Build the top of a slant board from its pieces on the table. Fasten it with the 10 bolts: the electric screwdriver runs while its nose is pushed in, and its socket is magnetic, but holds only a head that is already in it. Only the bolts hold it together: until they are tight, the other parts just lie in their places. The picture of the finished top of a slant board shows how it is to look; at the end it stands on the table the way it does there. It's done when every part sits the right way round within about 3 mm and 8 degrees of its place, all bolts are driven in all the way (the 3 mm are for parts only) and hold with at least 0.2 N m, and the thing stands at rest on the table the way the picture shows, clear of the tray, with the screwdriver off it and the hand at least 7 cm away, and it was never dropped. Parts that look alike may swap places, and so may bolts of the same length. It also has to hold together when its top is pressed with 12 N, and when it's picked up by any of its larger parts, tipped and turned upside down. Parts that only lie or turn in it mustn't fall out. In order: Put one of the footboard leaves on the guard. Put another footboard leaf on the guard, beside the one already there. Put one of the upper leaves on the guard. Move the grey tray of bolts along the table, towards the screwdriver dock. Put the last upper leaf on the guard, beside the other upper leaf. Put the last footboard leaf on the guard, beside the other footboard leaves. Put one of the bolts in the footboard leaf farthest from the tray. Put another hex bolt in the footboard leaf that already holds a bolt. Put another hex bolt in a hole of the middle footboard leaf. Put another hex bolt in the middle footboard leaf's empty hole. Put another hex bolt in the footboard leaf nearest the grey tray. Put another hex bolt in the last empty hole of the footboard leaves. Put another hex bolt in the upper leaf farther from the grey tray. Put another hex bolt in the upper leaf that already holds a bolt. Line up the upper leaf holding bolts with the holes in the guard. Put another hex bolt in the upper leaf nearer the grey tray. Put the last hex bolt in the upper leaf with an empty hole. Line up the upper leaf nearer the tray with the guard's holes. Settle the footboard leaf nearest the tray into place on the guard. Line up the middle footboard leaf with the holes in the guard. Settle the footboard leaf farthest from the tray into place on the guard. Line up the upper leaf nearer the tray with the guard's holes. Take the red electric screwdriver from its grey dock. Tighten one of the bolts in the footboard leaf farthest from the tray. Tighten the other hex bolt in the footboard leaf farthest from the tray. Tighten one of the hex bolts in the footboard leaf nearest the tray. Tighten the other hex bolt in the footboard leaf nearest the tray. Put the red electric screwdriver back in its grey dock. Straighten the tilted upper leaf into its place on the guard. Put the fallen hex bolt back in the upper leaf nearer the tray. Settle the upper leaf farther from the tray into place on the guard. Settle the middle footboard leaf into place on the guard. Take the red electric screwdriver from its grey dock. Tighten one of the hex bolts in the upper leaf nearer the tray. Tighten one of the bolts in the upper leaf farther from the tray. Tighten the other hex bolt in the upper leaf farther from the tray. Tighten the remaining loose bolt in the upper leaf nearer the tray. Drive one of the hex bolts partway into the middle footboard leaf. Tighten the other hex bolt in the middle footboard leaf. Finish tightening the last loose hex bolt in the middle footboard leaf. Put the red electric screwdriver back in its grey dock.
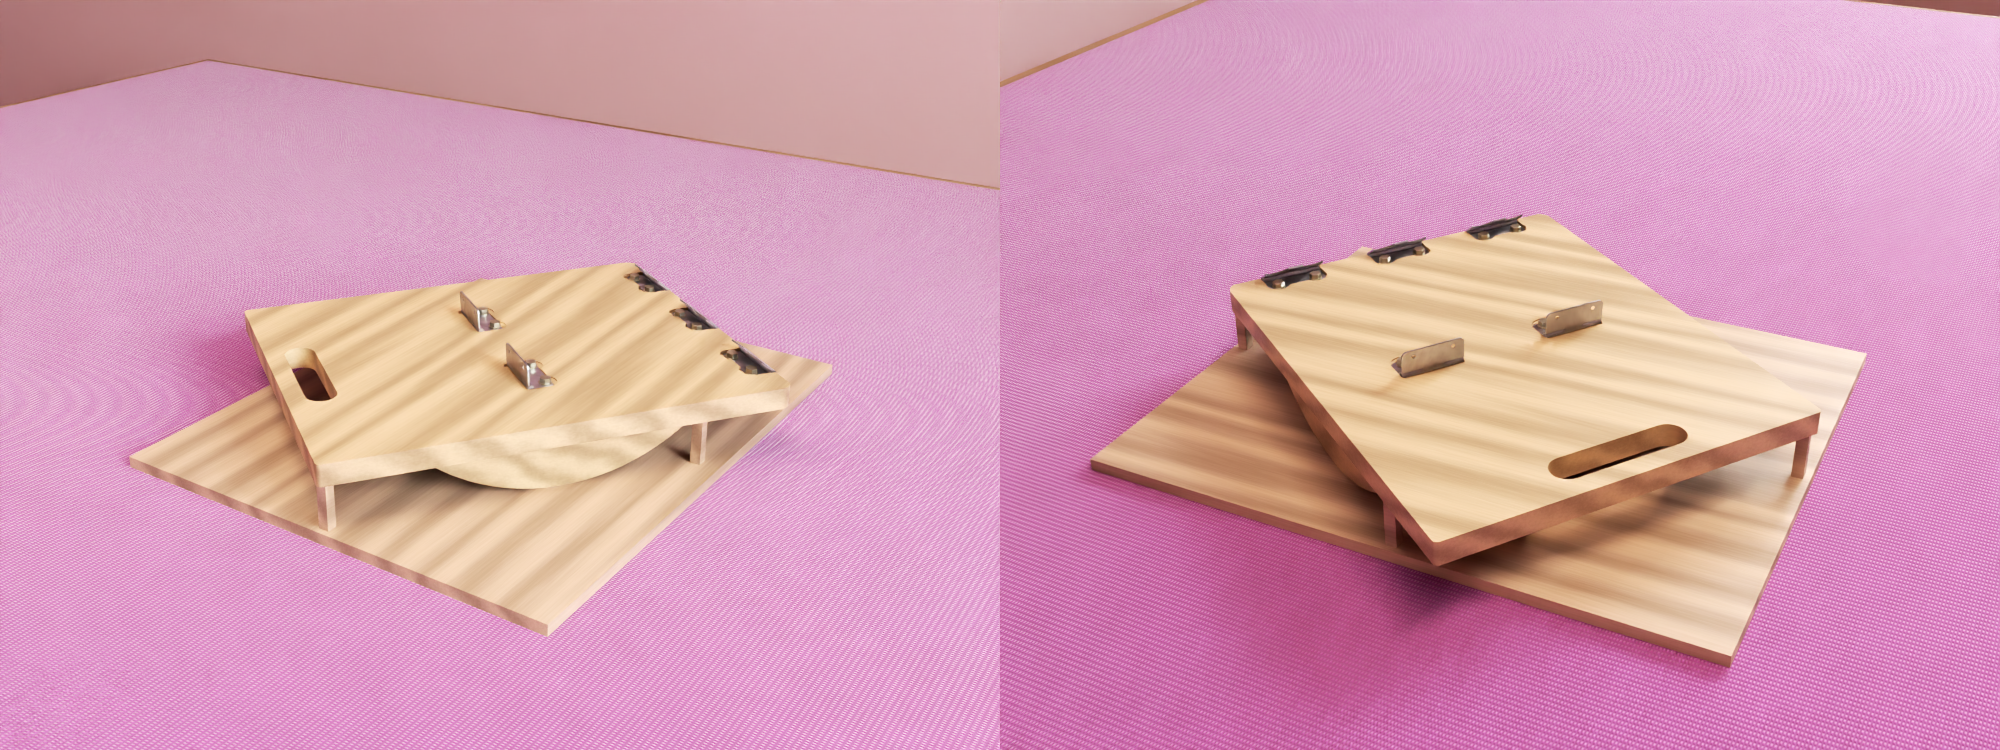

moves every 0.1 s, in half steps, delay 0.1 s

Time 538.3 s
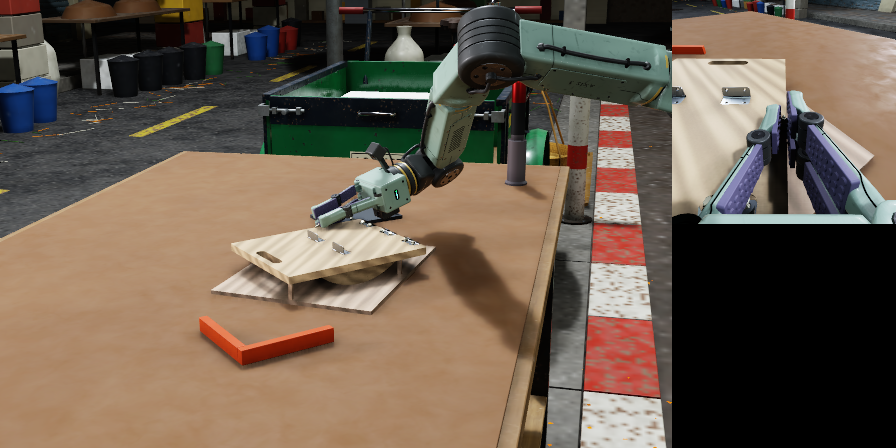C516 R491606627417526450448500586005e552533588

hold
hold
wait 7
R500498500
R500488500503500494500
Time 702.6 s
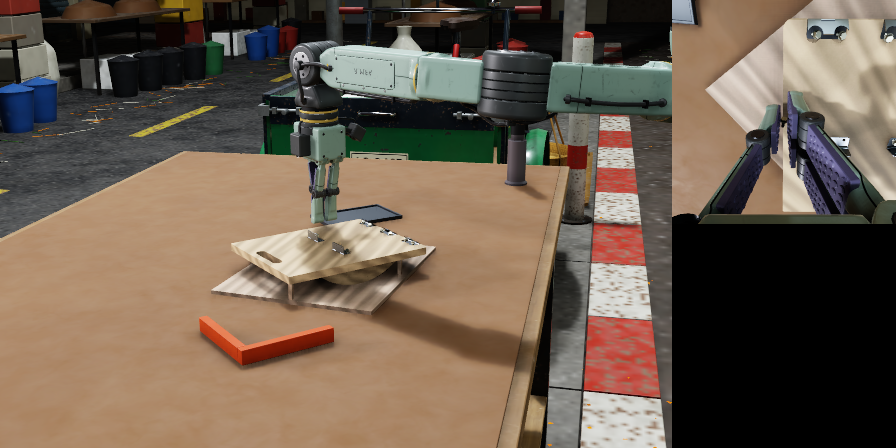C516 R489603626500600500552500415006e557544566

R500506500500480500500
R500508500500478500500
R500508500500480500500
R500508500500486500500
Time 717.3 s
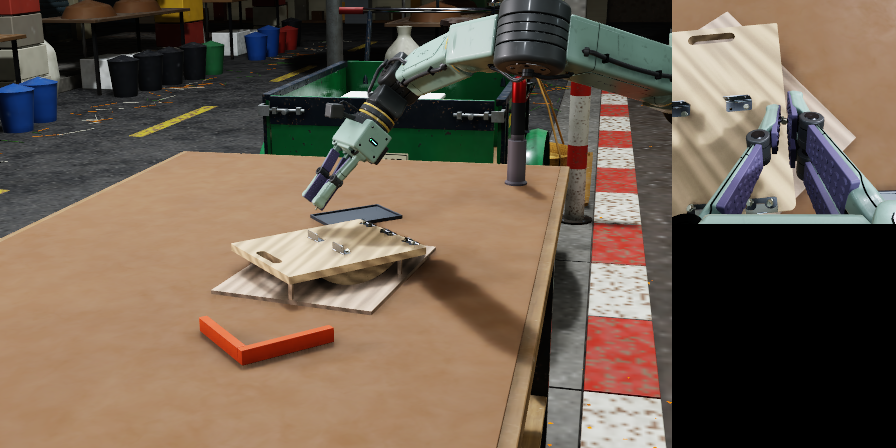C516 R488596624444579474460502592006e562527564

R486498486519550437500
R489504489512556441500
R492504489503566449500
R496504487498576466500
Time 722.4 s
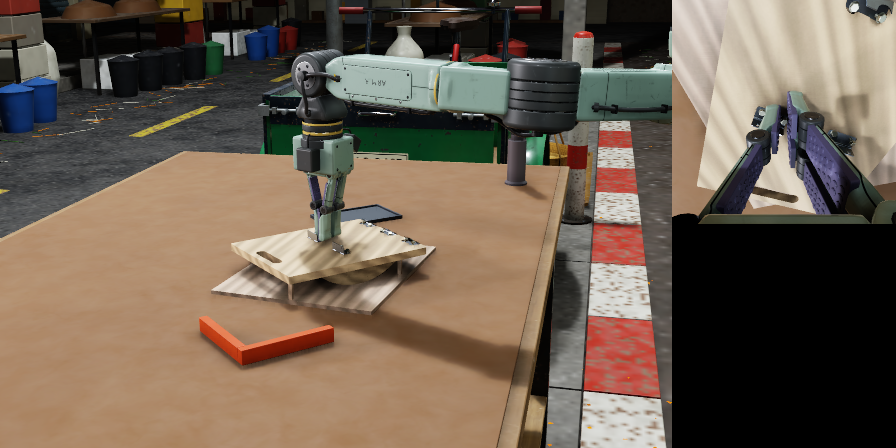C516 R491605607500600500578500437006e564545554

R503502500
hold
hold
R500500500
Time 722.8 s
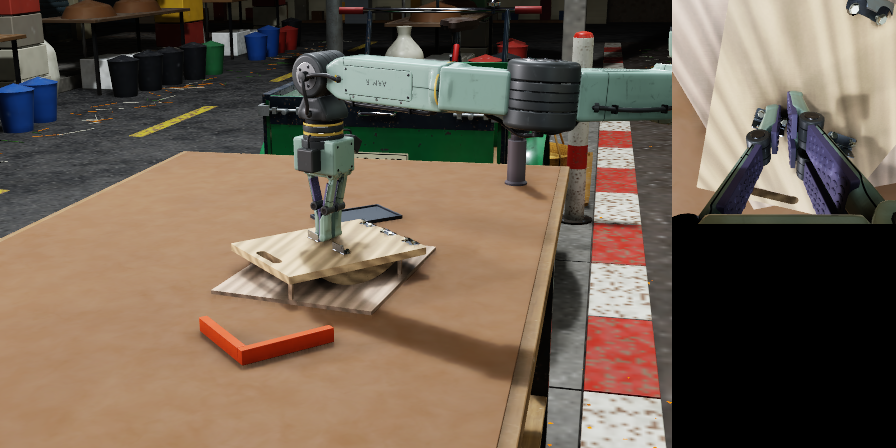C516 R491605607500600500578500437006e564545554

hold
hold
hold
hold
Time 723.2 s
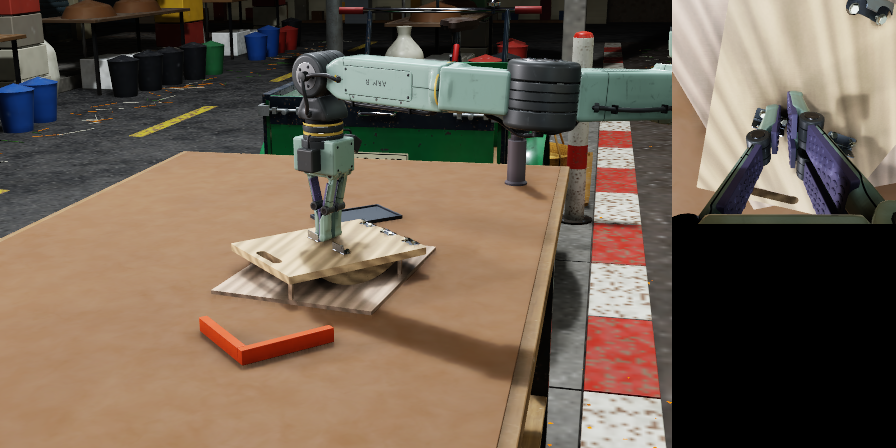C516 R491605607500600500578500437006e564545554

hold
hold
hold
hold
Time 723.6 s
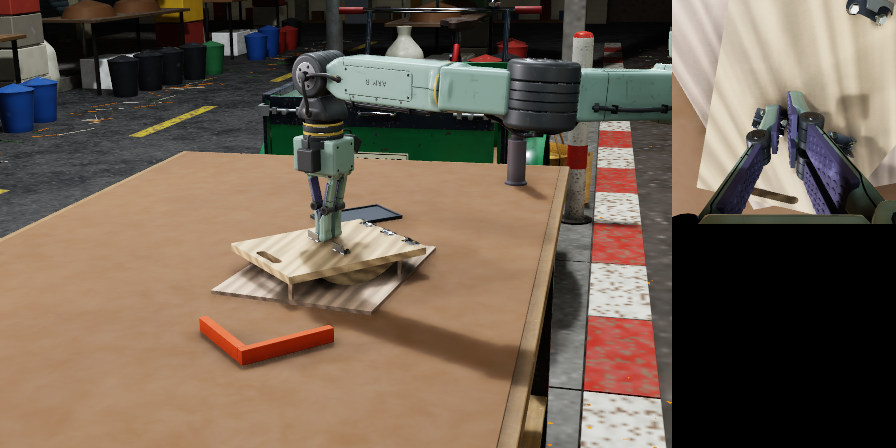C516 R491605607500600500578500437006e564545554

hold
hold
hold
hold
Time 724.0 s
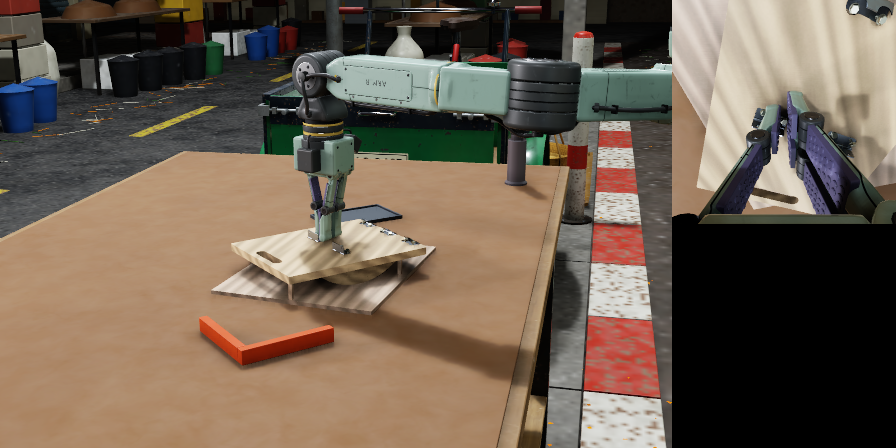C516 R491605607500600500578500437006e564545554

hold
R500502500
hold
R500504500
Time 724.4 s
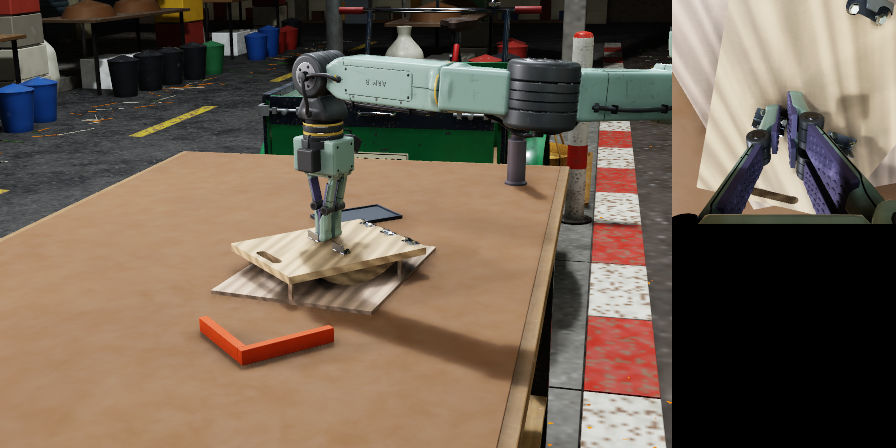C516 R491605607500600500578500437006e564545554

hold
hold
hold
hold
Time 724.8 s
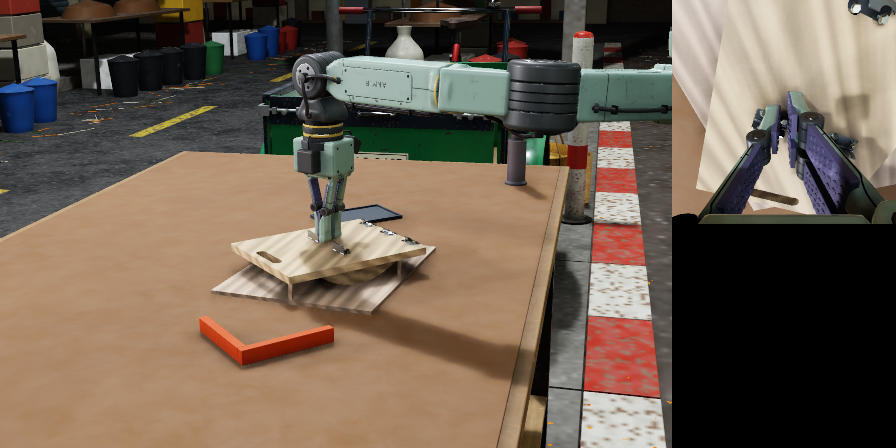C516 R491606608500600500578500437006e564546554

hold
hold
hold
hold
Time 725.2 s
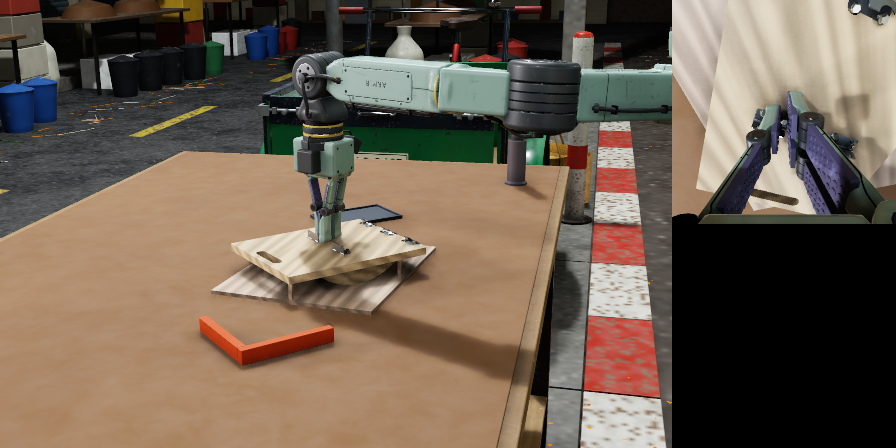C516 R491606608500600500578500437006e564546554

hold
hold
hold
R500502500
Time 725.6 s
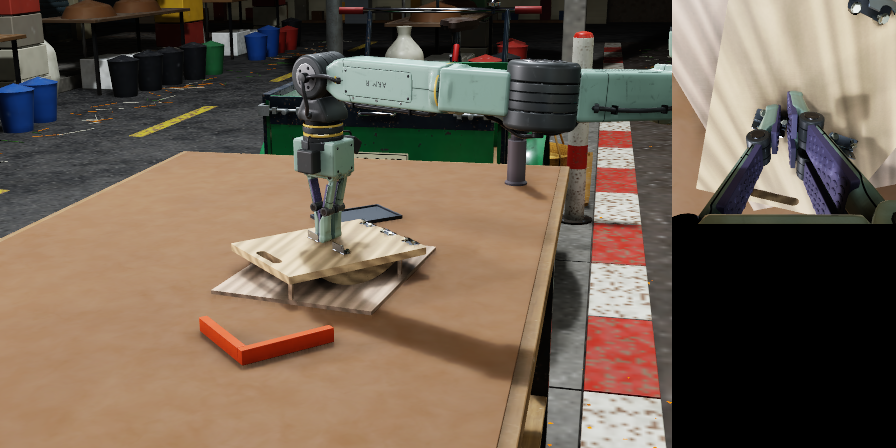C516 R491606608500600500578500437006e564546554

hold
hold
hold
hold
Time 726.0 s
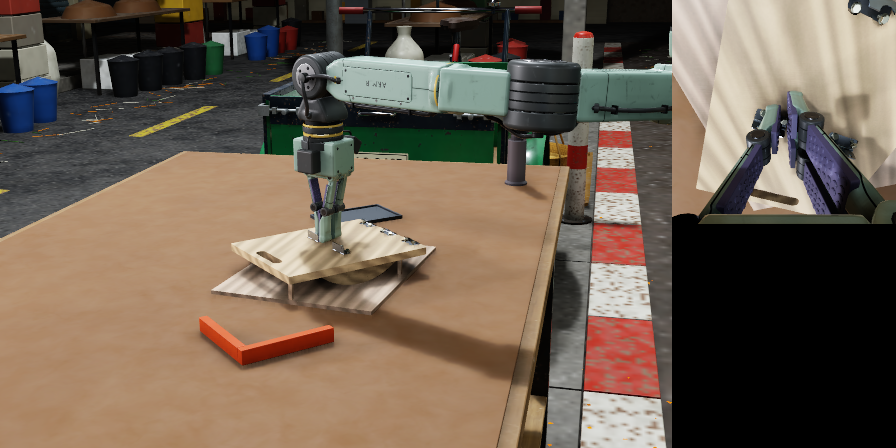C516 R491606608500600500578500437006e564546554

hold
hold
hold
hold
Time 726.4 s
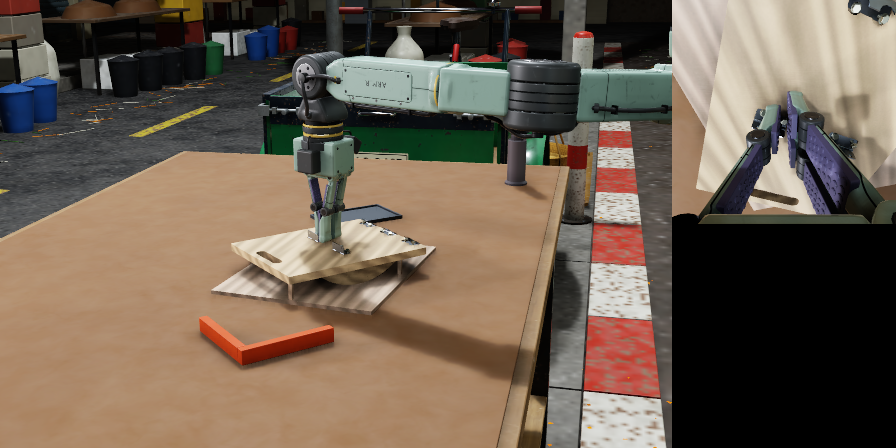C516 R491606608500600500578500437006e564546554

hold
hold
R500502500500500500514
R500502500500500500504
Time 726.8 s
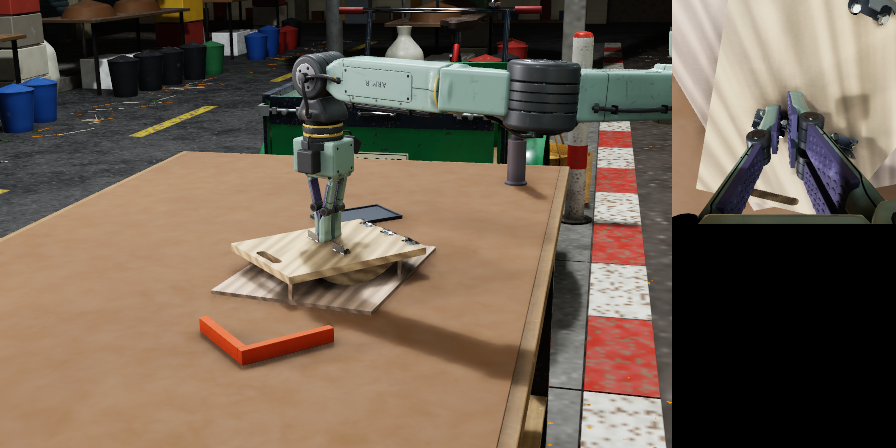C516 R491606607500600500578500437006e564546554

hold
R500502500500500500495
hold
R500498500
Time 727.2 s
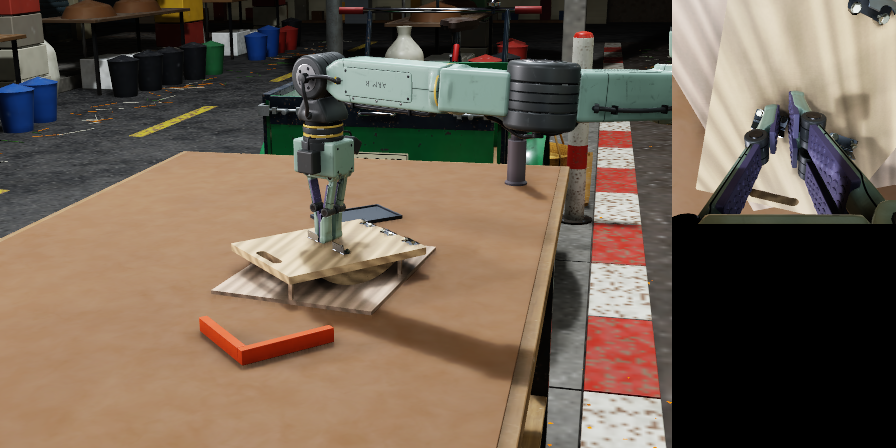C516 R491606608500600500578500437007e564546554

R500494500
R499490499
R499486499500500500523
R500486500
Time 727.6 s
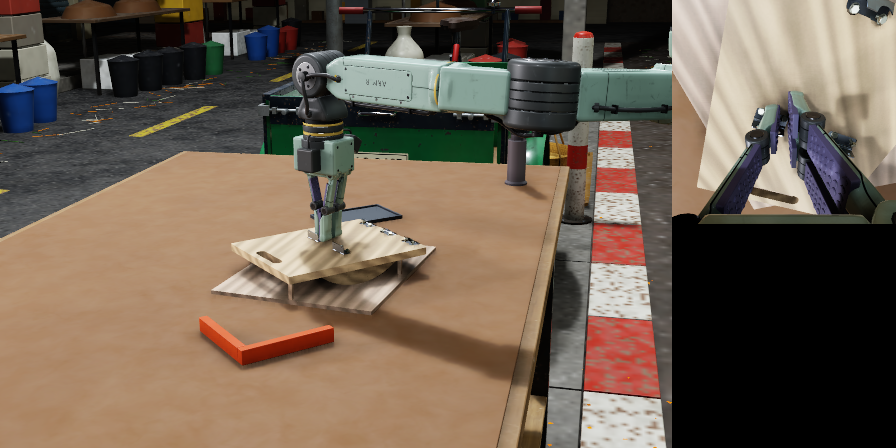C516 R491605607500600500578500437007e564545554

R500486503500500500540
R499486501500500500540
R500488500500500500536
R500492500
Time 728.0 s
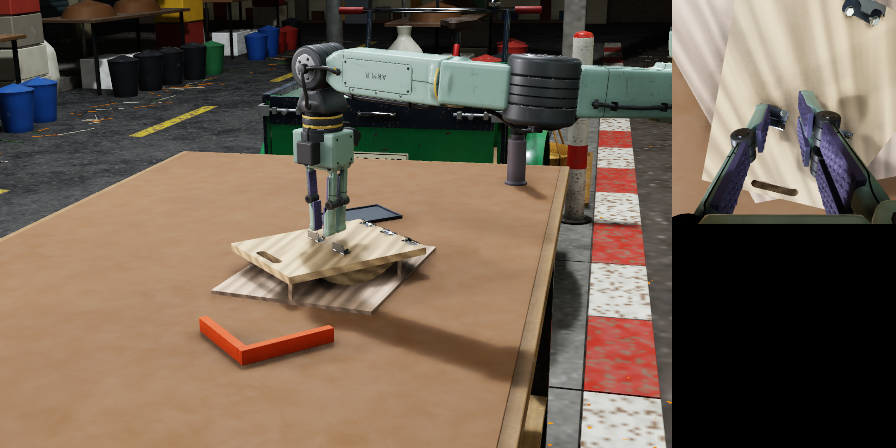C516 R491602608500600500578500437031e564544554

R500494500
hold
hold
hold
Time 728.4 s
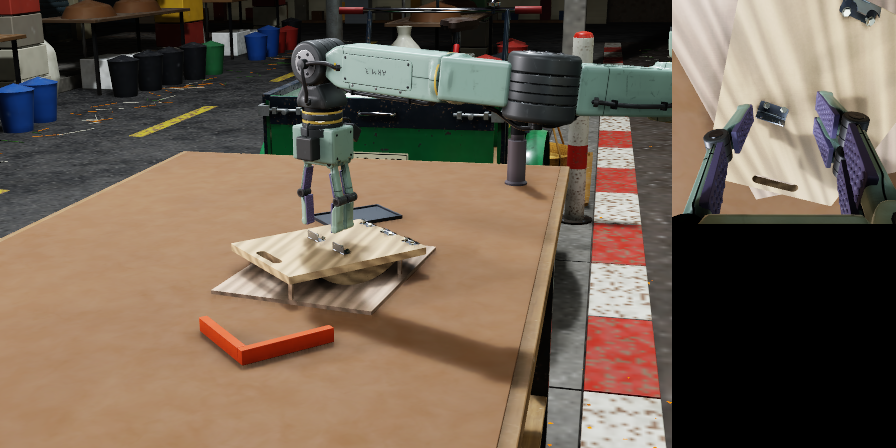C516 R491600608500600500578500437057e564543554

hold
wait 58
R499498499500490500460
R494498500499472499460
R492500500499450499461
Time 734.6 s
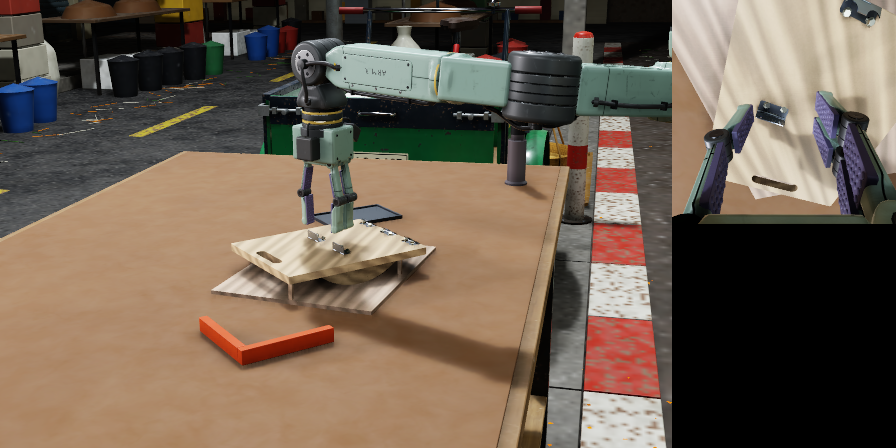C516 R491600607500600500579500439055e564543554

R487502501499430499500
R484502498500420497500
R487500498500416497500
R489500497500416497500
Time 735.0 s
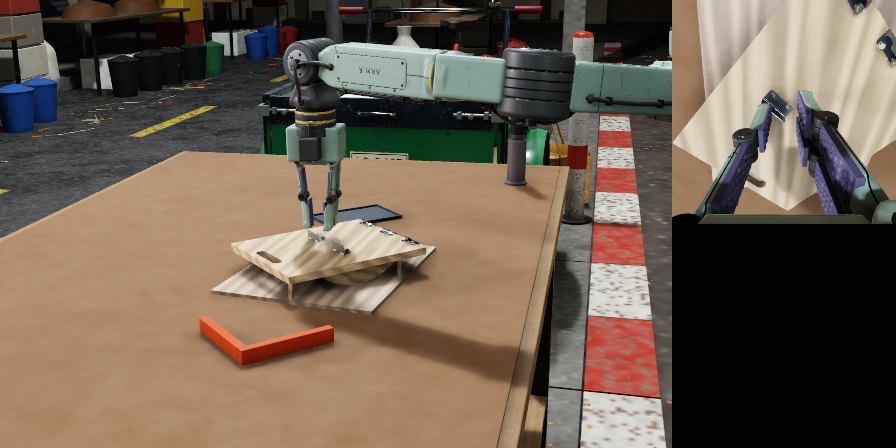C516 R488600607502600500598498481019e562542557

R489500497500416497500
R492502497500428497500
R494500500500446497500
R497498500501468499500
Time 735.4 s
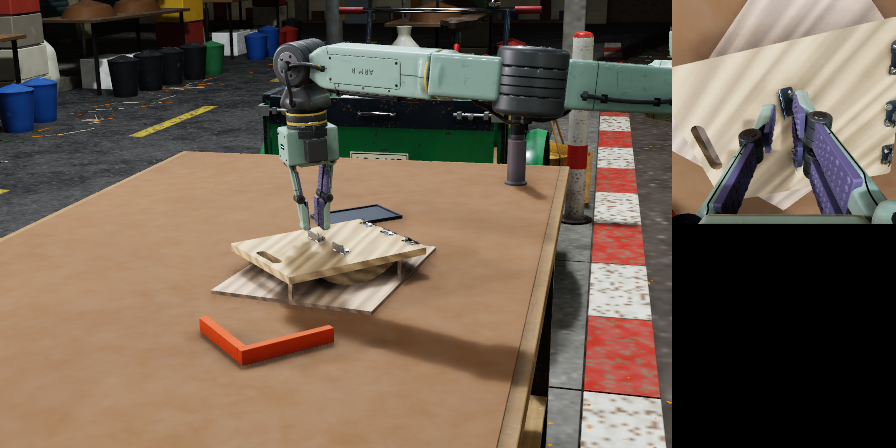C516 R486601607504600501592496539016e561542559

hold
R499500499500496500500
hold
hold
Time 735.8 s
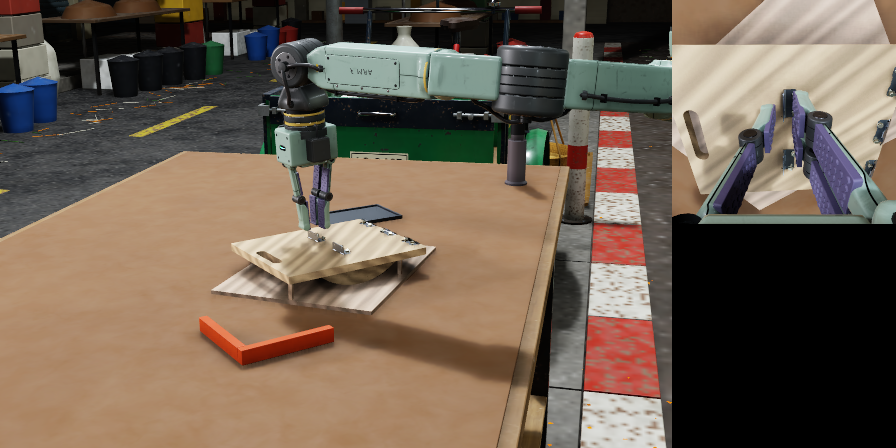C516 R486600607504600503585495552016e561542559

hold
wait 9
R500506500
R500514500
R501518499
